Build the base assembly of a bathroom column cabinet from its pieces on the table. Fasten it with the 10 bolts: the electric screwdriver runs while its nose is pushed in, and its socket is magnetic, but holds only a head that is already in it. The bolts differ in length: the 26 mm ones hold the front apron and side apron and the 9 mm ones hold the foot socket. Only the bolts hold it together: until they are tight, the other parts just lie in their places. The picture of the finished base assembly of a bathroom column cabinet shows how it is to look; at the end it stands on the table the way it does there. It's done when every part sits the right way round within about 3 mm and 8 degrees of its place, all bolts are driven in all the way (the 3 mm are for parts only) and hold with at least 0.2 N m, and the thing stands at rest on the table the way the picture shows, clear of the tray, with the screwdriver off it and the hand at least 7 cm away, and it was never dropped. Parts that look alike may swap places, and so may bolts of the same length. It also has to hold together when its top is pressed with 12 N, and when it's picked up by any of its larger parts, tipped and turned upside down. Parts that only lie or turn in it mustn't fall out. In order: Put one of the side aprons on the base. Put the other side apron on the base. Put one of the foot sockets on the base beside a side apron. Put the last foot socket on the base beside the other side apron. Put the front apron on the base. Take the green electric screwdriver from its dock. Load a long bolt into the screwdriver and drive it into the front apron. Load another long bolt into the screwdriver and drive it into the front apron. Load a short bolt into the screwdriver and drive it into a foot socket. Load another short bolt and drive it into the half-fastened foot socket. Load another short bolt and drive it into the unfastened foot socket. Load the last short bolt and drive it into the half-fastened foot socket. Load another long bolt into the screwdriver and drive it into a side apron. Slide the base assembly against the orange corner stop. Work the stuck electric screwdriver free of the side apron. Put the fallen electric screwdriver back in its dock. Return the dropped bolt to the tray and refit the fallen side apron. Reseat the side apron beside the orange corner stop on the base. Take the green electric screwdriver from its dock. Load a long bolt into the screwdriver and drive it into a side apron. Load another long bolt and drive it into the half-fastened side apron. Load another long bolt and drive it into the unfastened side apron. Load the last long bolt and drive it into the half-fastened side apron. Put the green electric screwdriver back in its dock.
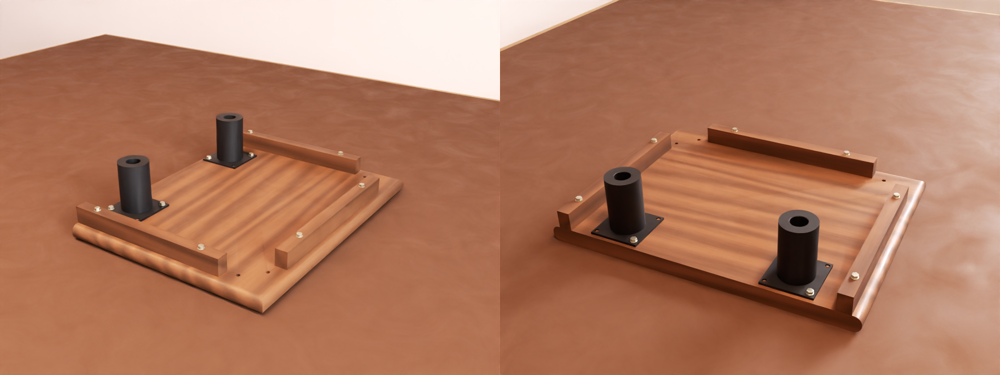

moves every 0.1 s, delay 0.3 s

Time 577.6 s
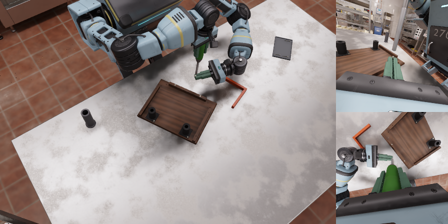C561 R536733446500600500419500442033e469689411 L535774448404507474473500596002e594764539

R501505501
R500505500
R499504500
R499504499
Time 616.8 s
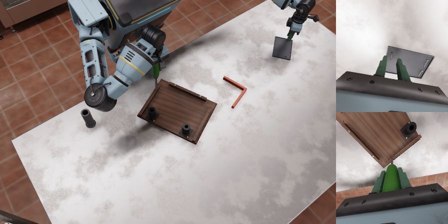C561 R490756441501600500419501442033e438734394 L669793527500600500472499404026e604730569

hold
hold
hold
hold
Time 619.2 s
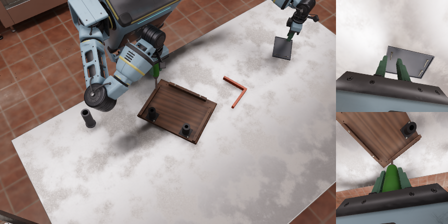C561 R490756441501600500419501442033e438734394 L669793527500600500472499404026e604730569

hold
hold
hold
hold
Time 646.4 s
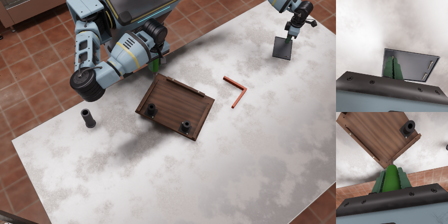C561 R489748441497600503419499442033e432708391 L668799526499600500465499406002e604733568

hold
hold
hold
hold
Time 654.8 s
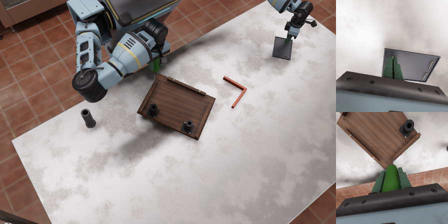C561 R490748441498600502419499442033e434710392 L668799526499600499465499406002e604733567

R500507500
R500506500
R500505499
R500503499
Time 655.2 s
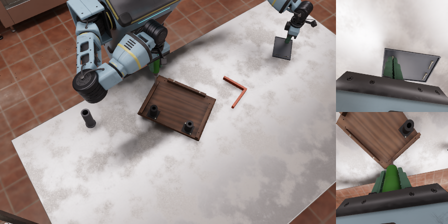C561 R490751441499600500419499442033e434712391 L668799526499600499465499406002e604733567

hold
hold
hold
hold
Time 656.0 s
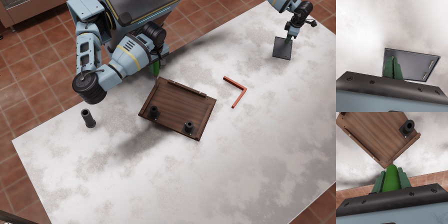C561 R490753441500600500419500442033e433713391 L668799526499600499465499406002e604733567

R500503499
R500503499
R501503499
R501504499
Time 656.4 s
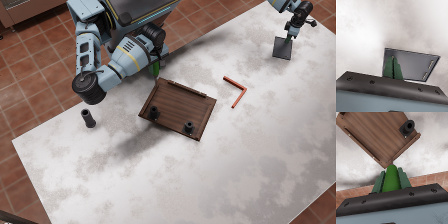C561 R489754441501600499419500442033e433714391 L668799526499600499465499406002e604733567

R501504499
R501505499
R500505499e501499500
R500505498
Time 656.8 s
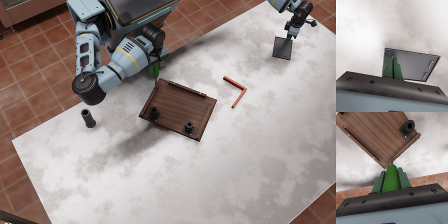C561 R489756441502600499419501442033e432715391 L668799526499600499465499406002e604733567

R500505498
R500506498
R500498499500500502500
hold
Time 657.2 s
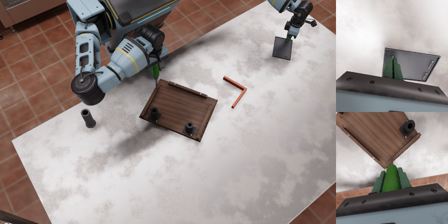C561 R490757441503600499419501442033e432715391 L668799526500600499465499406002e604732567

hold
hold
hold
hold
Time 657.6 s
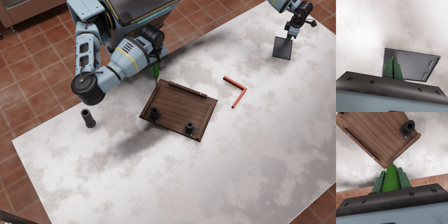C561 R489756441503600499419501441033e432715391 L668799526499600499465499406002e604732567

hold
R500502499500501503500
R500503499
R500504499
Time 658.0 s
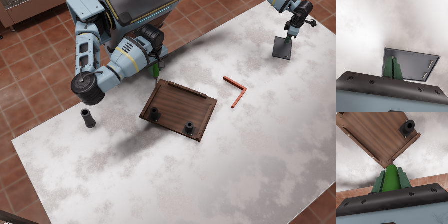C561 R489756441503600499419502441033e432715391 L668799526499600499465499406002e604732567

hold
R500504499
R500504499
R500504499
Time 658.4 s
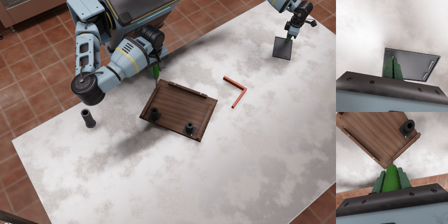C561 R489757441503600499418501442033e432715391 L668799526500600499465499406002e604732567

R500504499
R500505499
hold
hold
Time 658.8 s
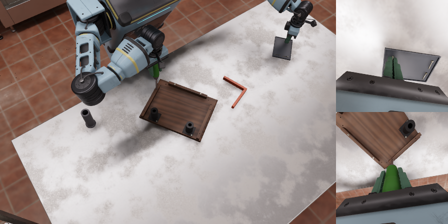C561 R490757441503600499419501442033e432715391 L668799526500600499465499406002e604732567

hold
Re507522501
hold
R500493499e504493500
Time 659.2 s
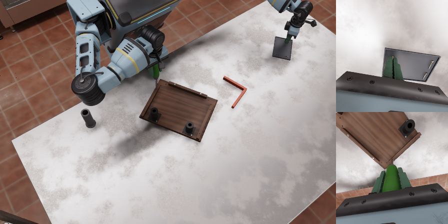C561 R490757441503600499418501442033e432715391 L668799526500600499465499406002e604732567

R500472500e500460501
R500467501e499455502 Le500500500
R500479502
R500493501497500497500
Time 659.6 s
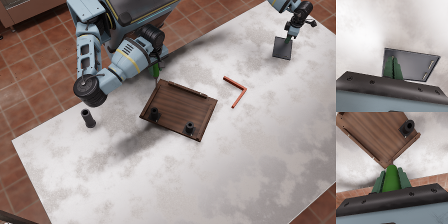C561 R490753441501600500419500442033e433713391 L668799526499600499465499406002e604732567

hold
hold
R501497499
hold
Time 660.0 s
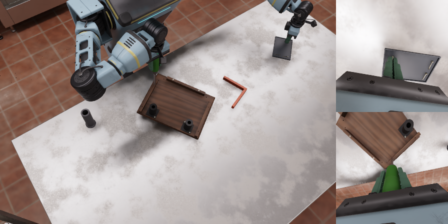C561 R489748442497600502418499442033e433708392 L668799526499600499465499406002e604732567

hold
hold
hold
hold
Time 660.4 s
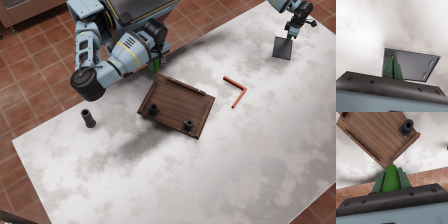C561 R489748442497600502418499442033e433708392 L668799526499600499465499406002e604732567

hold
hold
hold
hold
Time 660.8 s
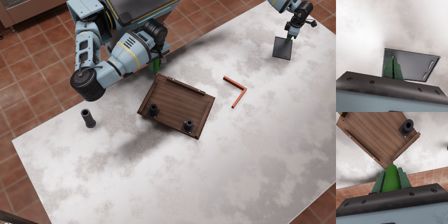C561 R489748442497600502418499442033e433708392 L668799526499600499465499406002e604732567

hold
hold
hold
hold
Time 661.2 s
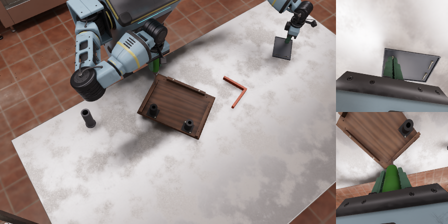C561 R489748442498600502418499442033e433708392 L668799526499600499465499406002e604732567

R501498499
R500500499
R500503499
R500506499
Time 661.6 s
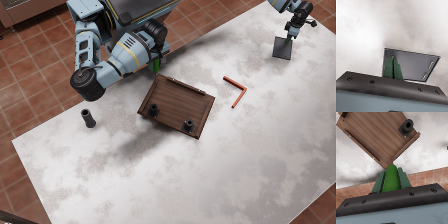C561 R489749441498600502418499442033e433708392 L668799526499600499465499406002e604732567

R501507498
R501506498
R501504499
hold
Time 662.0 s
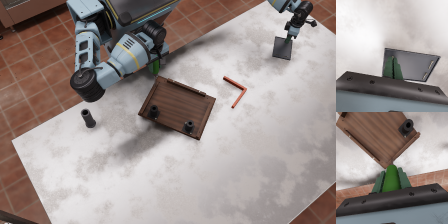C561 R489752441500600500418500442033e432710391 L668799526499600499465499406002e604732567

hold
hold
hold
hold
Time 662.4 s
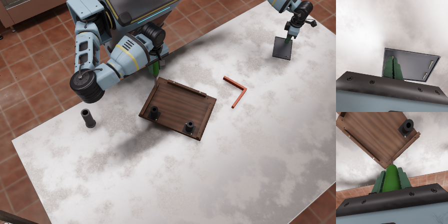C561 R489753441501600500418500442033e432711391 L668799526499600499465499406002e604732567

R500500499
R500501499
R500502499
R500503500
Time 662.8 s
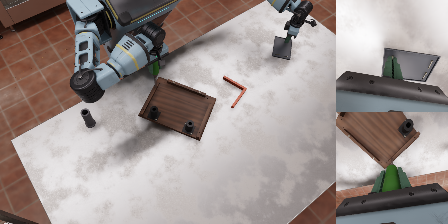C561 R489753441501600500418500442033e432711391 L668799526499600499465499406002e604732567

R501503500
R501503499
R501504499
R501504499
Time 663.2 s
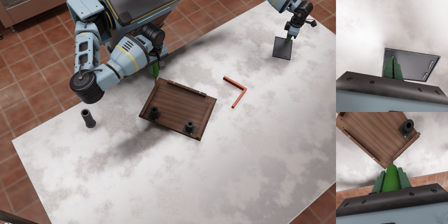C561 R489755441501600500418501442033e432712391 L668799526500600499465499406002e604732567

R501504499
R501505500
R501505499
R500505499e502499500
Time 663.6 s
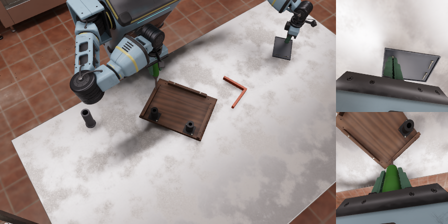C561 R489756441502600499419501442033e431713391 L668799526500600499465499406002e604732567

R500506499
R501499499500500501500
R500498499
hold
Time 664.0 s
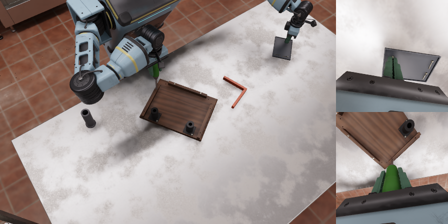C561 R489757441503600499419502442033e431713391 L668799526499600499465499406002e604733567

hold
hold
hold
hold
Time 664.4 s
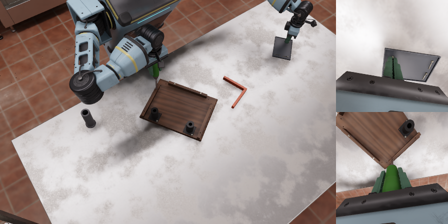C561 R489757441503600499419502442033e431712391 L668799526499600499465499406002e604733567

R500501499500500503500
R500502498
R500503498
R500504499
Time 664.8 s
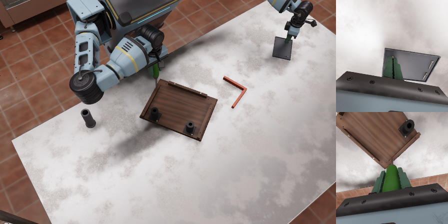C561 R489757441503600499419502442033e431712391 L668799526500600499465499406002e604732567

R500504499
R500504499
R500504498
R500504498
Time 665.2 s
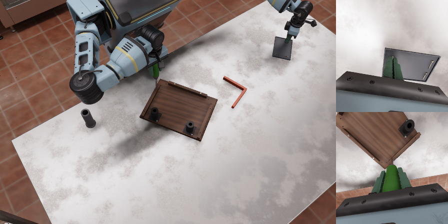C561 R489757441503600499419502442033e431713391 L668799526500600499465499406002e604732567

R500504498
R500504499500501503500
hold
hold
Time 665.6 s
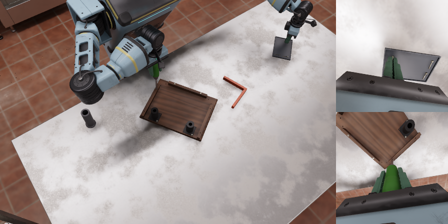C561 R489757441503600499419502442033e431713391 L668799526499600499465499406002e604733567

hold
Re508526501
hold
R500505498
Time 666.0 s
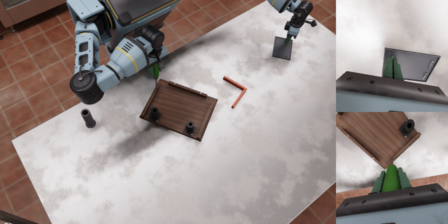C561 R489757441503600499419502442033e431713391 L668799526500600499465499406002e604733567

hold
hold
hold
hold
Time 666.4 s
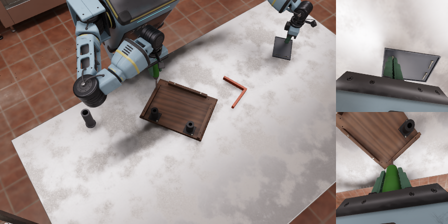C561 R489757441503600499419502442033e432719391 L668799526499600499465499406002e604732567

hold
hold
hold
hold
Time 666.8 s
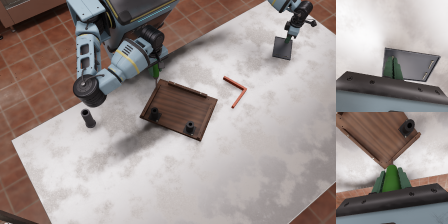C561 R489757441503600499419502442033e432719391 L668799526500600499465499406002e604732567

hold
hold
hold
hold
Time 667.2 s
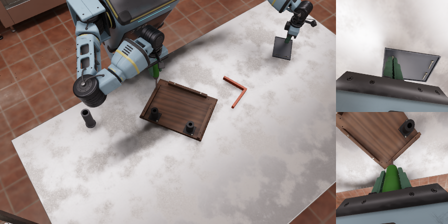C561 R489757441503600499419502442033e432719391 L668799526500600499465499406002e604732567

hold
hold
hold
hold
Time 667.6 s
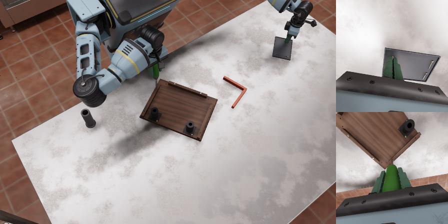C561 R489757441503600499419502442033e432719391 L668799526500600499465499406002e604732567

hold
hold
hold
hold
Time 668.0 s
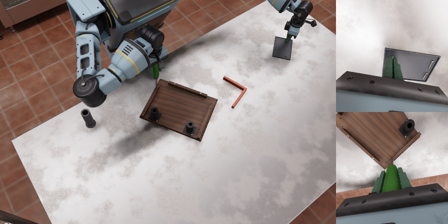C561 R489757441503600499419502442033e432719391 L668799526500600499465499406002e604732567

hold
hold
hold
hold
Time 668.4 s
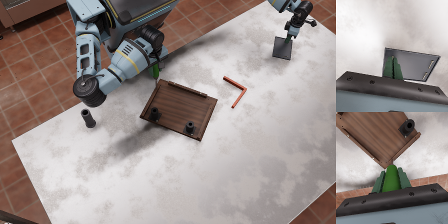C561 R489757441503600499419502442033e432719391 L668799526500600499465499406002e604732567

hold
hold
hold
hold
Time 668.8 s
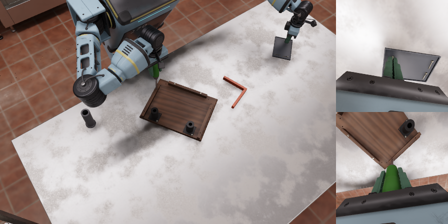C561 R489757441503600499419502442033e432719391 L668799526500600499465499406002e604732567

hold
hold
hold
hold
